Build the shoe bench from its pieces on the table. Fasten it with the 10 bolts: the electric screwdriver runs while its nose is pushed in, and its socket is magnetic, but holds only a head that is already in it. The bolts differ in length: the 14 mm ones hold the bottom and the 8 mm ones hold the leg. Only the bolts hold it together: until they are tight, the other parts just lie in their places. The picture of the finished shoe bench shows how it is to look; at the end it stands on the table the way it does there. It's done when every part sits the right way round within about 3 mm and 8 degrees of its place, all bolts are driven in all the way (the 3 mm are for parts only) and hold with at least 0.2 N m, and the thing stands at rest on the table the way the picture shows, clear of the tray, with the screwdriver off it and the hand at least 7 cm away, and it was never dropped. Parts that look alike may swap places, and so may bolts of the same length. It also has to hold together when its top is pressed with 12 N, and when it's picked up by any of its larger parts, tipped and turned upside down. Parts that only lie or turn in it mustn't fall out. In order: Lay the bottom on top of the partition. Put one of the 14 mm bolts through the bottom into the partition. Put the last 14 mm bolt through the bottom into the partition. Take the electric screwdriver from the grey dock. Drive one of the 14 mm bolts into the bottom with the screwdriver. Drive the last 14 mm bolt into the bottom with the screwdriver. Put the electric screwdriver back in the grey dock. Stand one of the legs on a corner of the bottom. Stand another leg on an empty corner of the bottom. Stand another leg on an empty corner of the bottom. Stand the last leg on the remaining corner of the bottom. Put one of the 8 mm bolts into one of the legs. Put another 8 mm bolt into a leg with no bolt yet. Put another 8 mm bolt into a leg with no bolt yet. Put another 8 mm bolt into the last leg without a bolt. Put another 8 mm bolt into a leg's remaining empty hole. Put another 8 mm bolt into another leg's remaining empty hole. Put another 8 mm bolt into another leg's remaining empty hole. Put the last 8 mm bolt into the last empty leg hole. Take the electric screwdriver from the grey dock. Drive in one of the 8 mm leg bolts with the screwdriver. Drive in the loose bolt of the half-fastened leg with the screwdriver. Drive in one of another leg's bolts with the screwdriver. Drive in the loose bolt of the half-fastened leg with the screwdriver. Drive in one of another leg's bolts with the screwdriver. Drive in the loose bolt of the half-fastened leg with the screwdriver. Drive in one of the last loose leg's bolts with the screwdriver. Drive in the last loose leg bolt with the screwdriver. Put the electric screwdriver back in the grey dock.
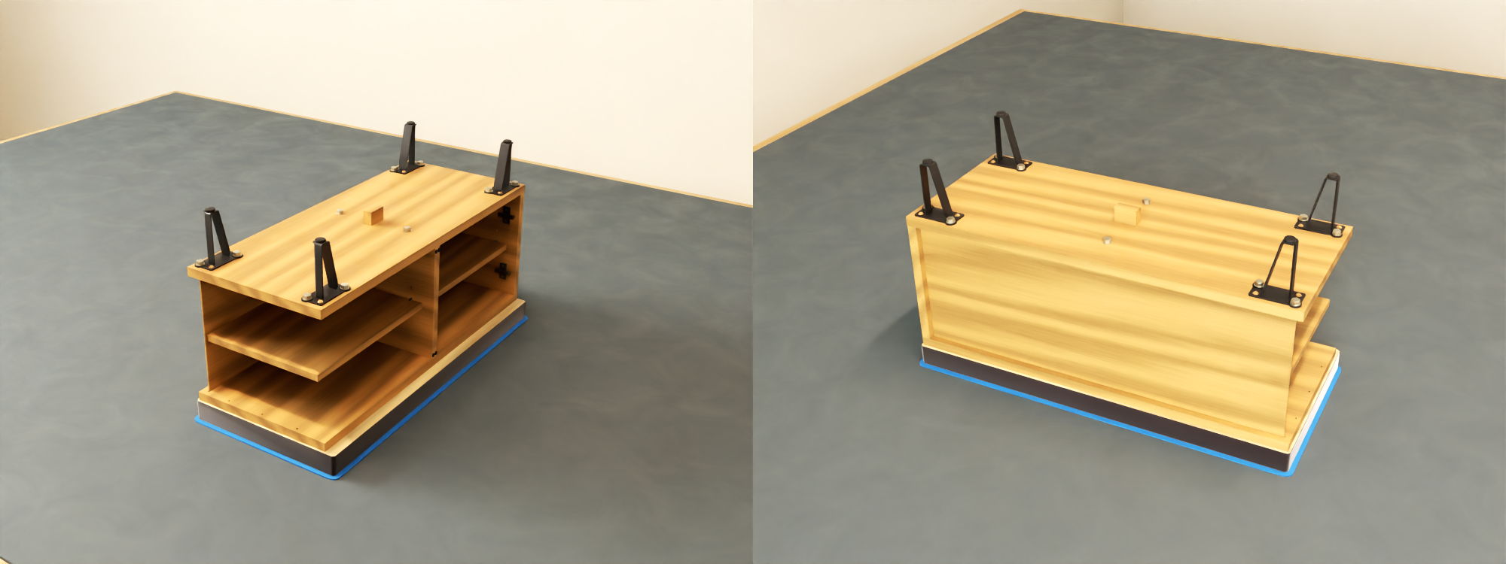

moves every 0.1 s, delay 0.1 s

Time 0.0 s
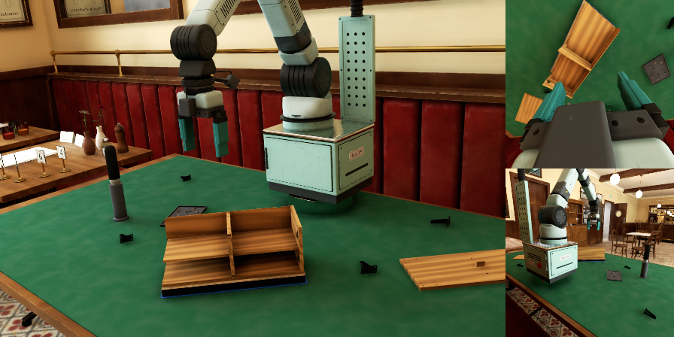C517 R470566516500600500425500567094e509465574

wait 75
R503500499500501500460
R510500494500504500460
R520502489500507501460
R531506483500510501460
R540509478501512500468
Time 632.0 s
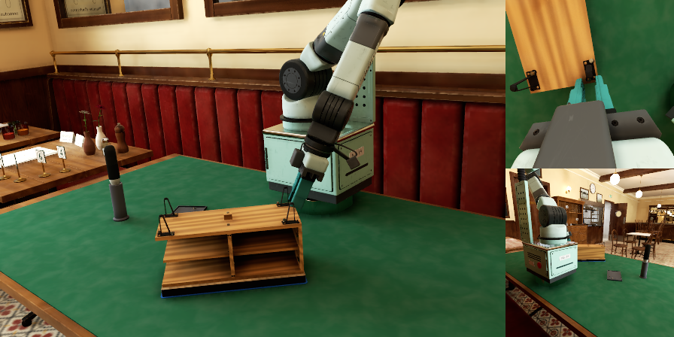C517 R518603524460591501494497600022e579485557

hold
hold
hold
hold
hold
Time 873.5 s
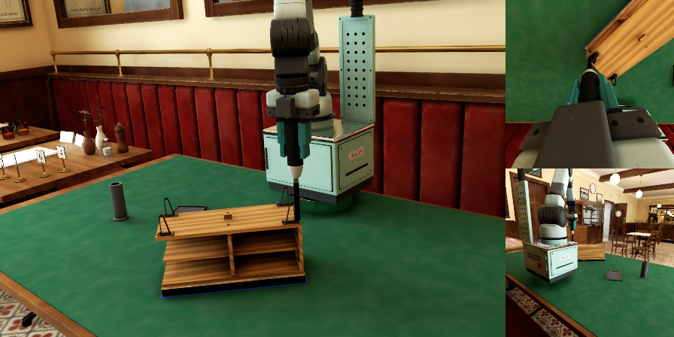C517 R518566497499600501412498547033e526466566

hold
R500500500
R500500501
R500500502
hold
R501499500
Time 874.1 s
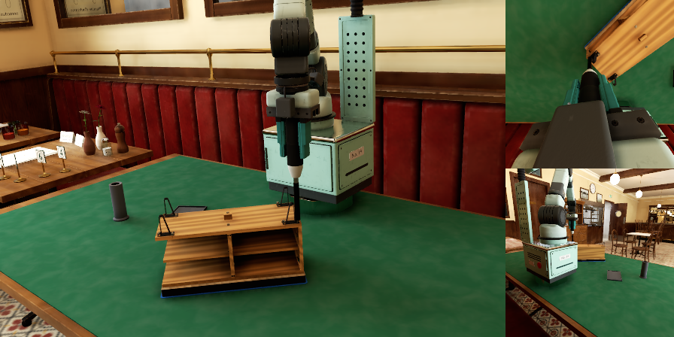C517 R518566498499600501412498547033e526465567

R501499499
R501499498
R500500498
R499500498
R499500498
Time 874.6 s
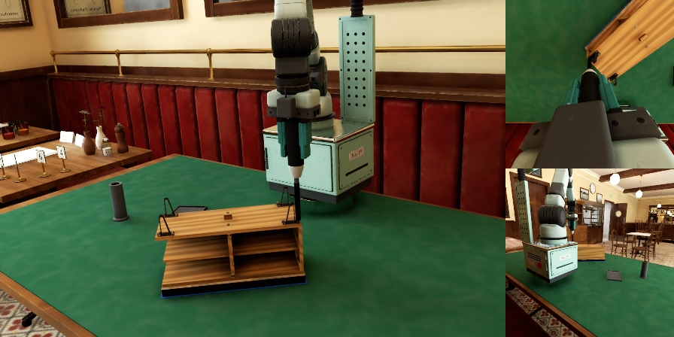C517 R518566497499600502412498547033e526466566

R498500499
R498500499499500501500
R498499500
R498499501
R499500502
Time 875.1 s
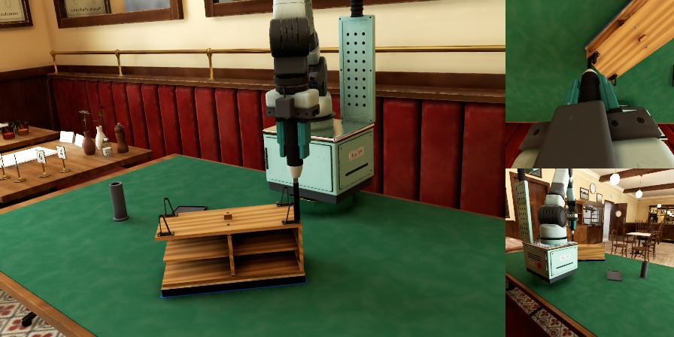C517 R517566497499600501412498547033e525466566

R500500502
R501500502
R501499502
R501499501
R500500499
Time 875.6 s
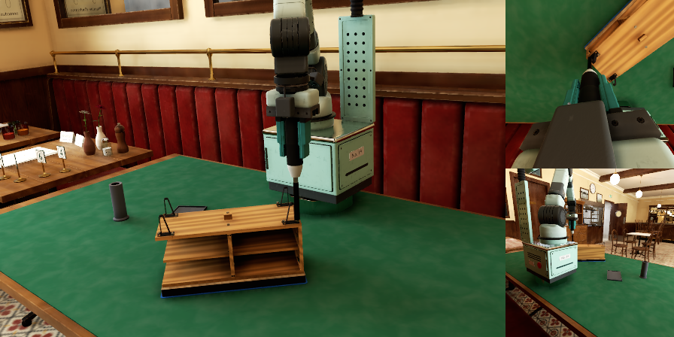C517 R518566498498600501412498547033e526465567

R500500498
hold
hold
hold
hold
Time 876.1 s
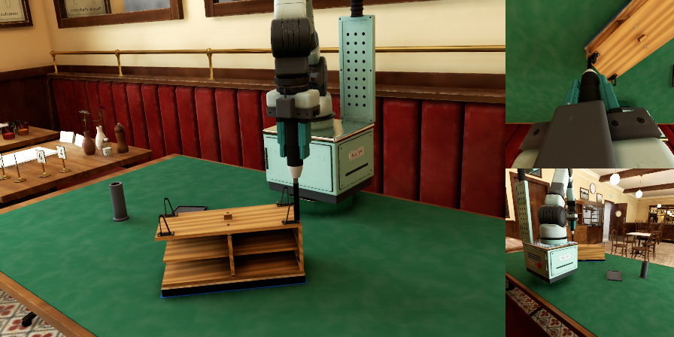C517 R518566497498600501412498547033e526466566

R500499500
hold
hold
hold
hold
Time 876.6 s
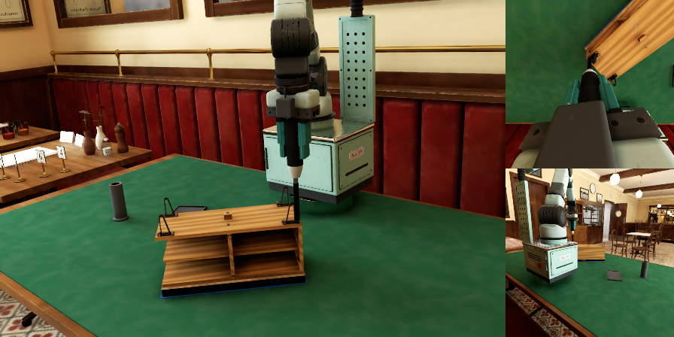C517 R518566497498600501412498547033e526466566

hold
R500501500
R500503500
R500505501
R500506501
hold
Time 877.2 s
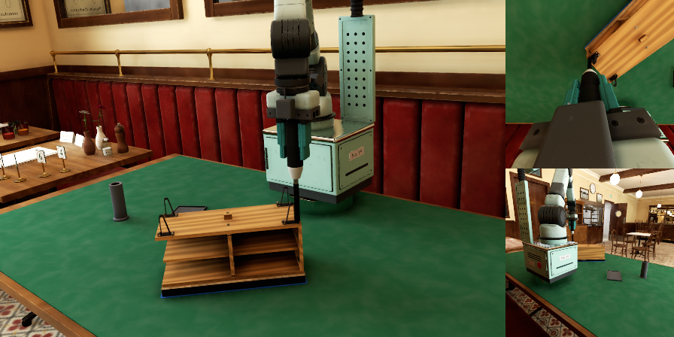C517 R518567497498600501412498547033e526466566

R500504501
hold
R500505501
hold
hold
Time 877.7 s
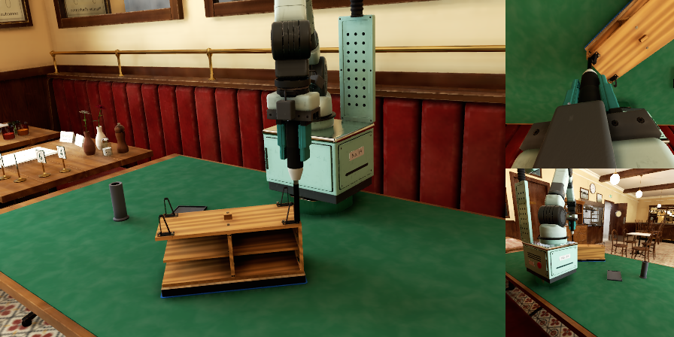C517 R518568497498600501412498547033e526466565

R500505501
hold
hold
hold
hold
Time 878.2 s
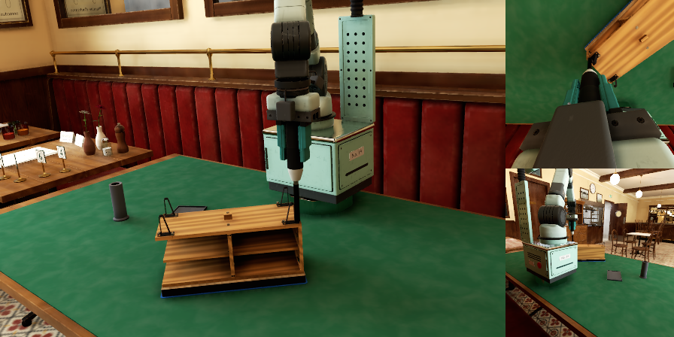C517 R518568497498600501412498547033e526466565

hold
hold
hold
hold
hold
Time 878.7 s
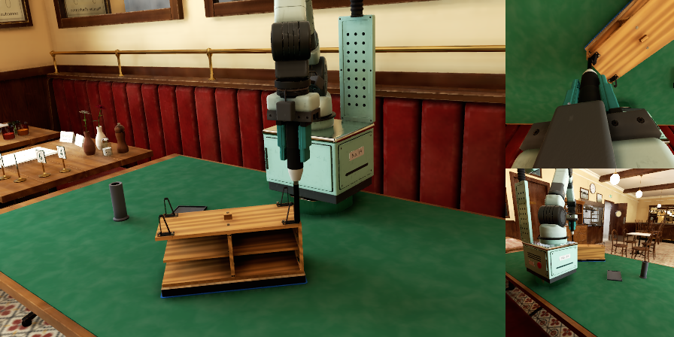C517 R518568497498600501412498547033e526466565

hold
hold
R500505501
hold
hold
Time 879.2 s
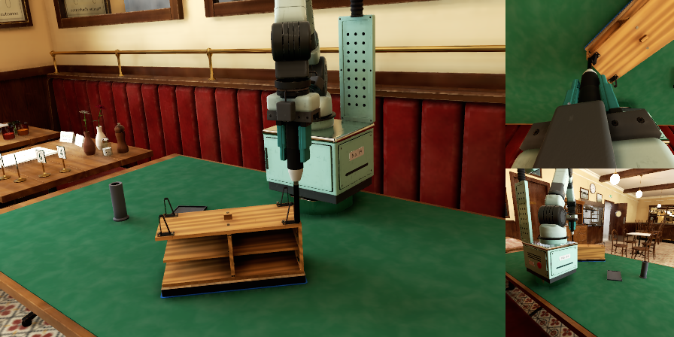C517 R518568497498600501412498547033e526466565

R500505501
hold
hold
hold
R500505501
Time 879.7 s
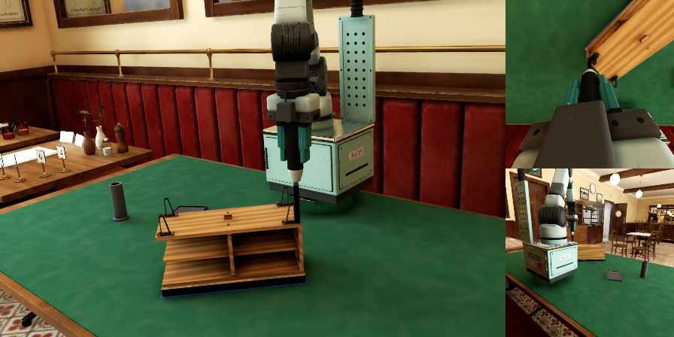C517 R518568497498600501412498547033e526466565

hold
R500505501
hold
R500505501
hold
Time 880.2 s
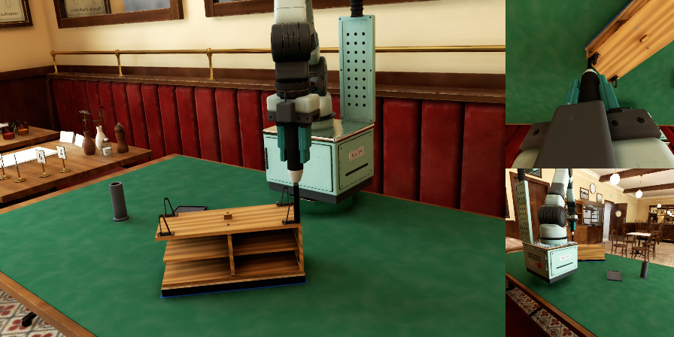C517 R518569497498600501411498546033e526466565

hold
R500506501
hold
R500505501
hold
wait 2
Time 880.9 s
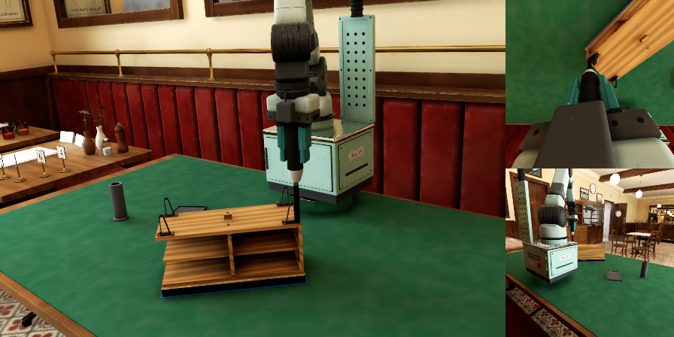C517 R518569497498600501412498547033e526466565

hold
hold
hold
hold
hold
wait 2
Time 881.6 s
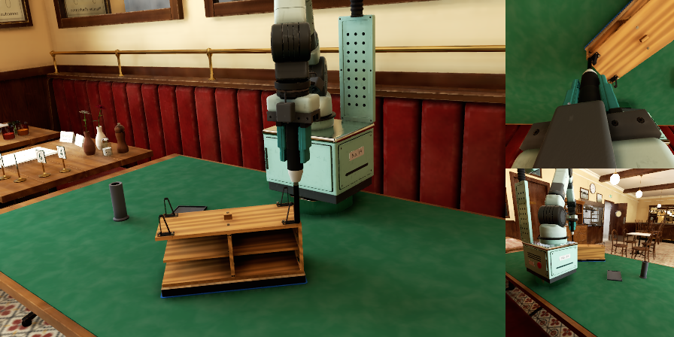C517 R518569497498600501412498547033e526466565

hold
hold
hold
hold
hold
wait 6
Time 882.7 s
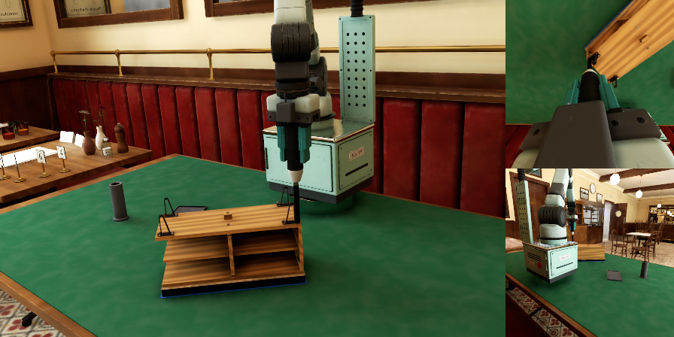C517 R518569497498600501412498547033e526466565

hold
hold
hold
hold
hold
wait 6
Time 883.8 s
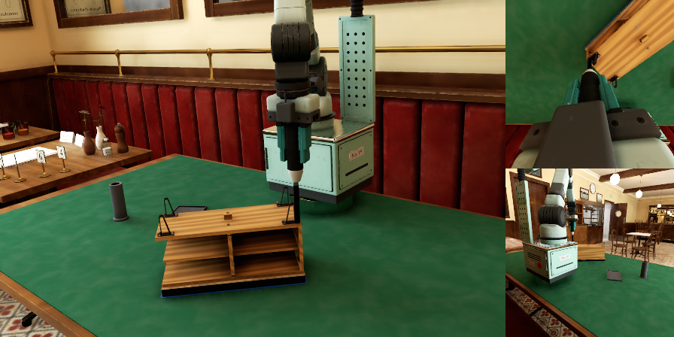C517 R518569497498600501412498547033e526466565

hold
hold
hold
hold
hold
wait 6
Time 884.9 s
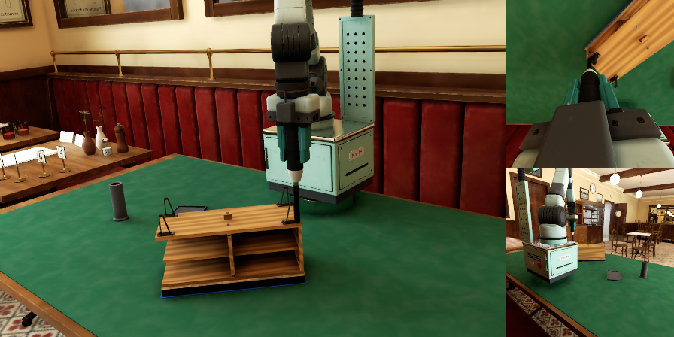C517 R518569497498600501412498547033e526466565

hold
hold
hold
hold
hold
hold
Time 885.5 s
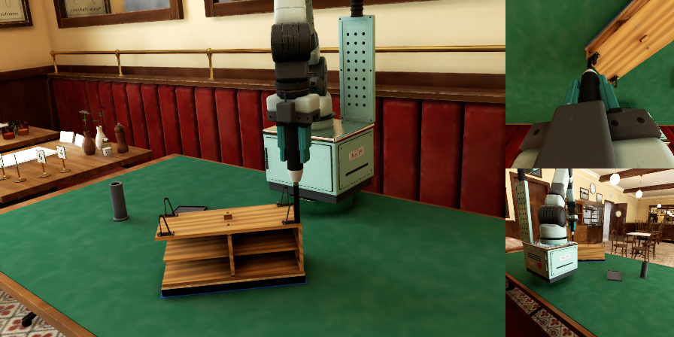C517 R518569497498600501412498547033e526466565

hold
hold
hold
hold
hold
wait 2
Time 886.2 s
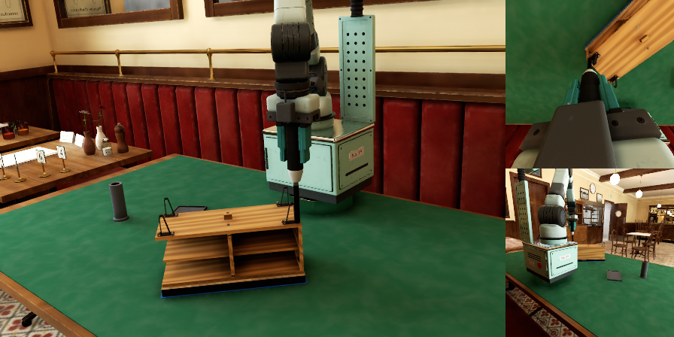C517 R518569497498600501412498547033e526466565

hold
hold
hold
hold
hold
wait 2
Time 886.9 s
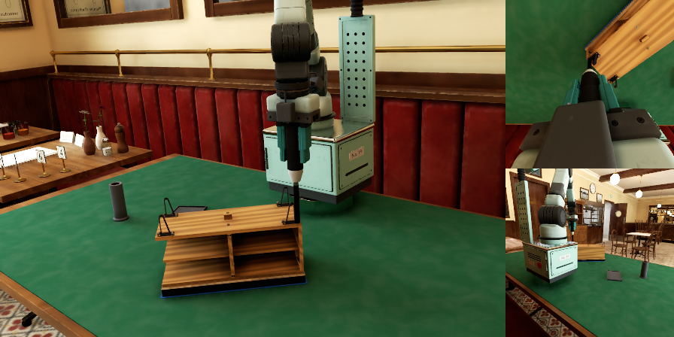C517 R518569497498600501412498547033e526466565

hold
R500503501
R501494501
R500482502
R499470505
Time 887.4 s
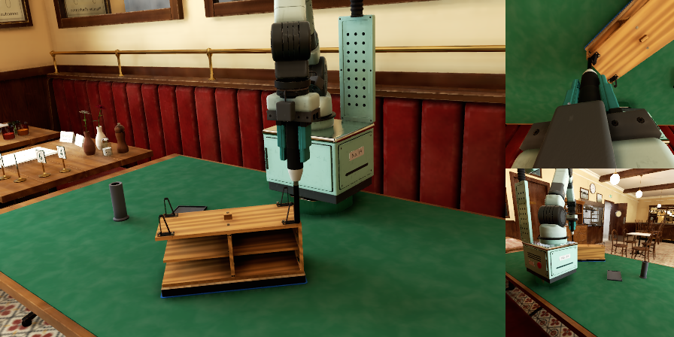C517 R518567497498600501412498547033e526465567

R494463512
R485471528
R478482541
R481491547
R485500546500500500500
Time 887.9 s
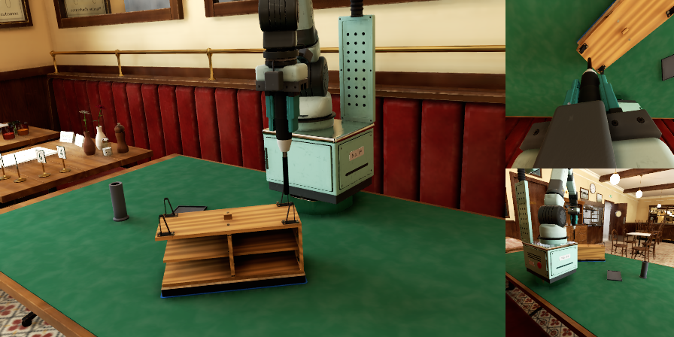C517 R511553510498600501412498547033e526457583

R487512542499500499500
R490520532500500498500
R494522517
R498519506
R500510500
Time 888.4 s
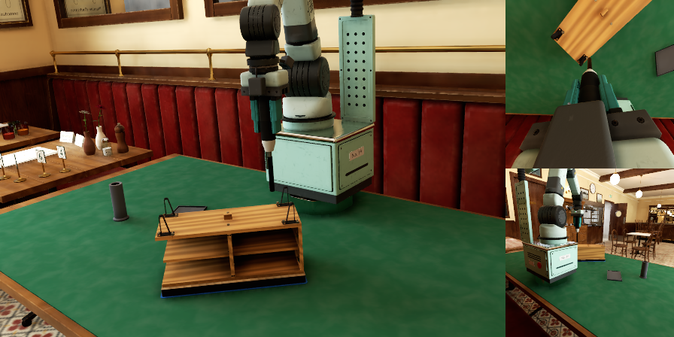C517 R505562526500600500412500547033e525455588

hold
R500499500
hold
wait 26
R502500499
R506501498
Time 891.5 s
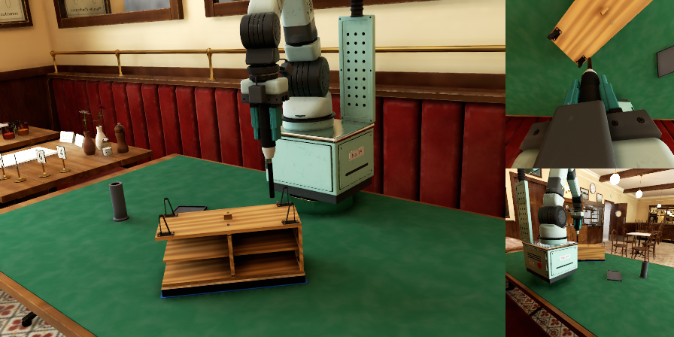C517 R505564526500600500412500547033e525456588

R507503498
R506504498
R505505499
R503504500
R501502500
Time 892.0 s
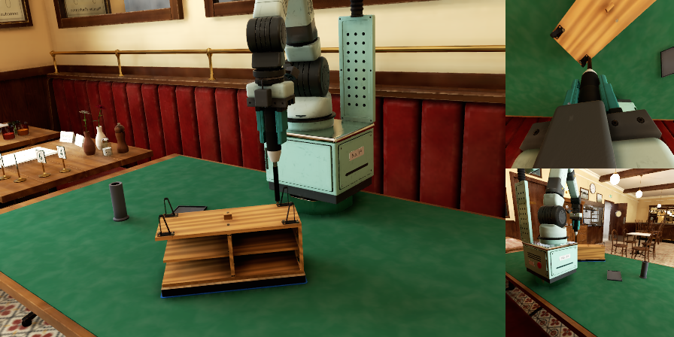C517 R508566526500600500412500547033e526456586

R500501500
R500501500
hold
R500502501
hold
R500501500500500500500
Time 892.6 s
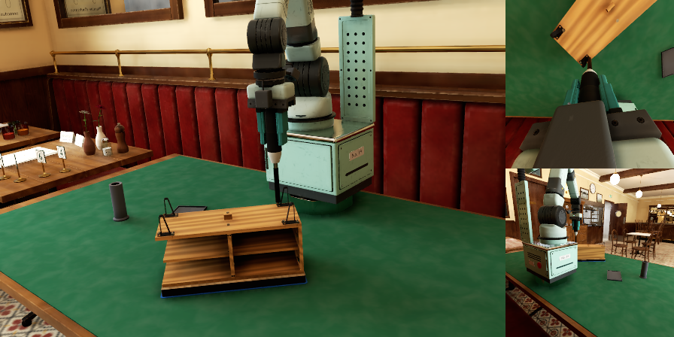C517 R508566526500600500412500547033e526456586

R500501500
hold
hold
hold
hold
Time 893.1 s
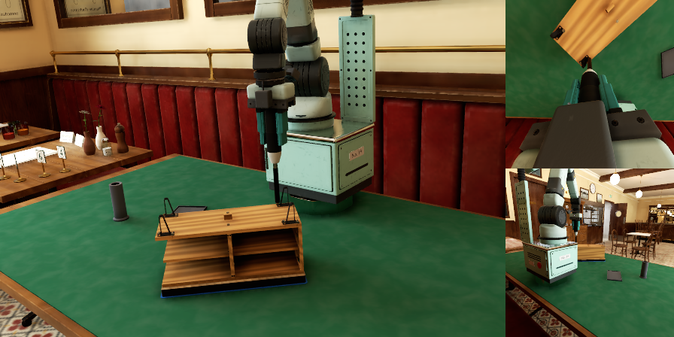C517 R508566525499600500412499547033e526456586

hold
R501501500
R501500499
hold
R499500499
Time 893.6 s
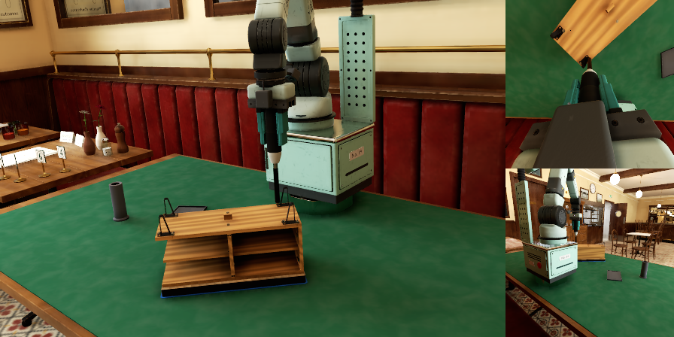C517 R508566525499600500412499547033e526456586

hold
R499499501
R499499502
hold
R501500501
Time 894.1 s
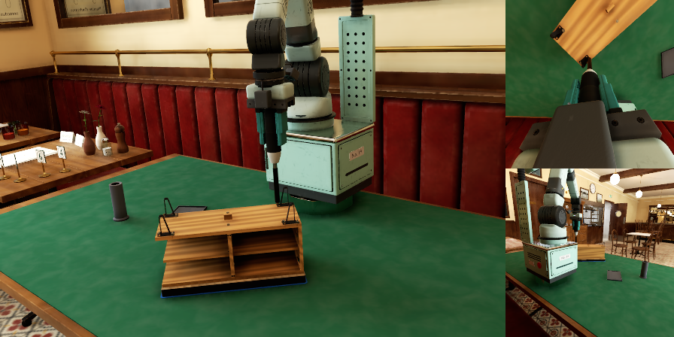C517 R508566526500600500412500547033e525456586

hold
R502500501
R502500501
R502500500
R501499499
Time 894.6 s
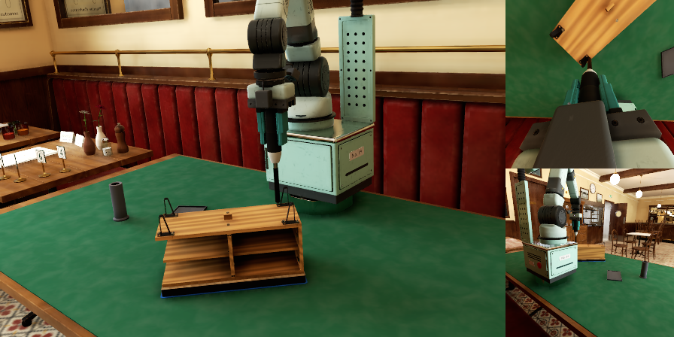C517 R509566526500600500412500547033e526456587

R501499498
R500499498
R500499498
R499500498
R499500499
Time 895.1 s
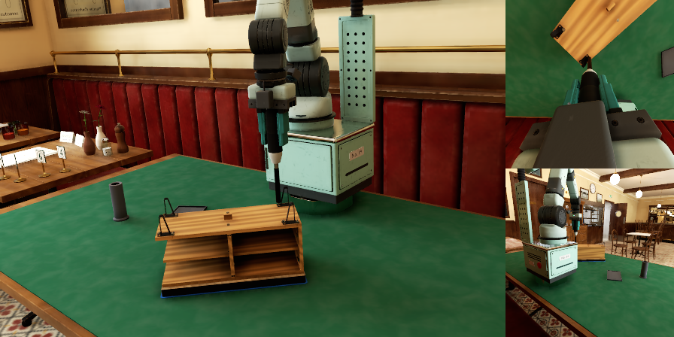C517 R509567525499600501412499547033e526456586

R499499501
R500499502
hold
hold
R500500500
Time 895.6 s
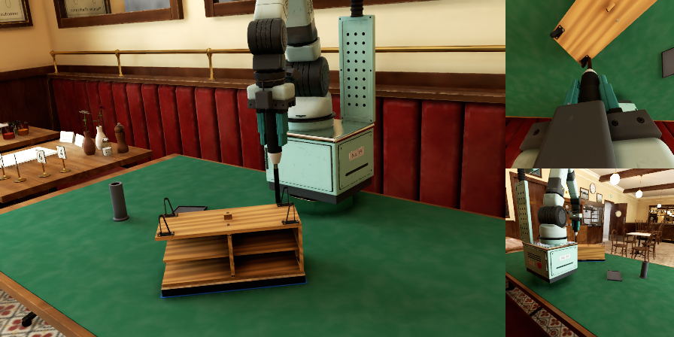C517 R508567526500600500412500547033e526456586

hold
hold
hold
hold
hold
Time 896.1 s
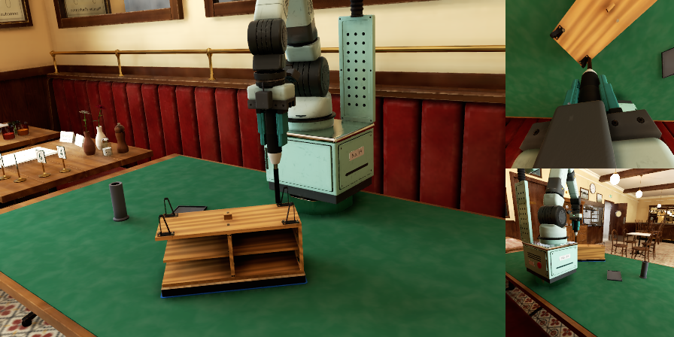C517 R508567526500600500412500547033e526456586

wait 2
R500500500
R500502501
R500504501
R500504501
R500504501
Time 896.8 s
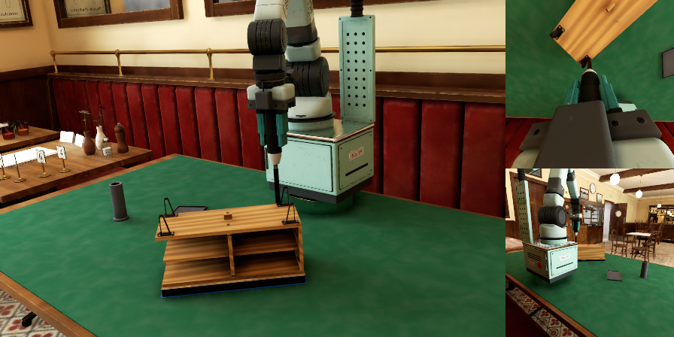C517 R508567526500600500412500547033e525456586

hold
hold
hold
R501504501
hold
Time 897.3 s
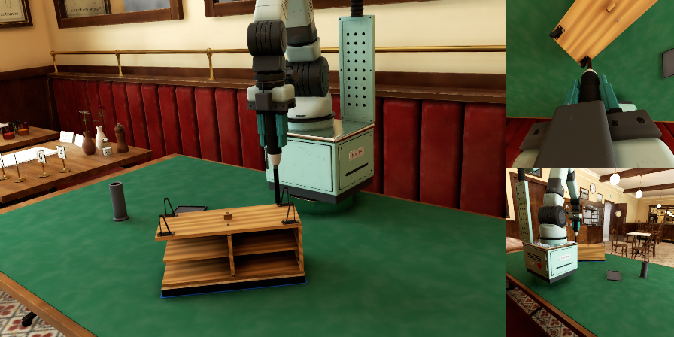C517 R508567526500600500412500547033e525456586

R500504501
hold
R500504501
hold
hold
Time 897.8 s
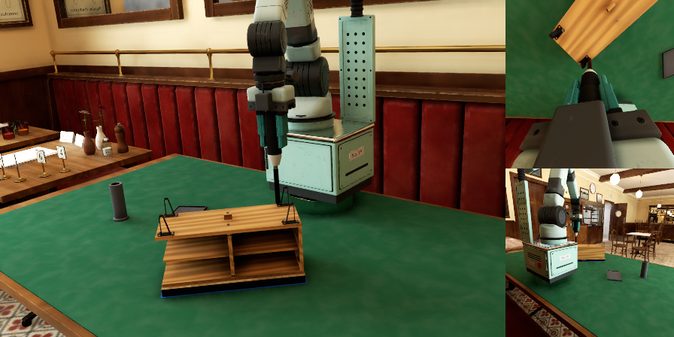C517 R508568526500600500412500547033e525456586

hold
R500504501
hold
R500504501
hold
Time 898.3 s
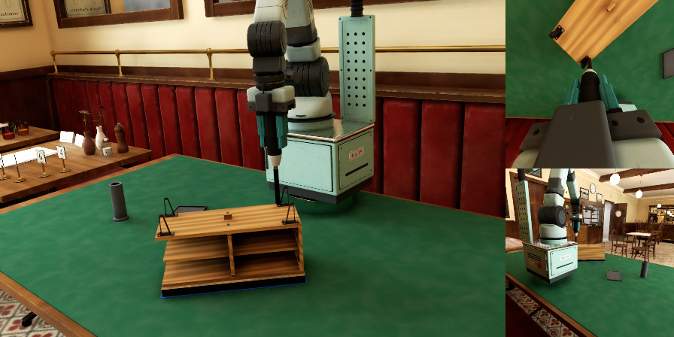C517 R508568526500600500412500547033e525456585

R501504501
hold
hold
R500504501
hold
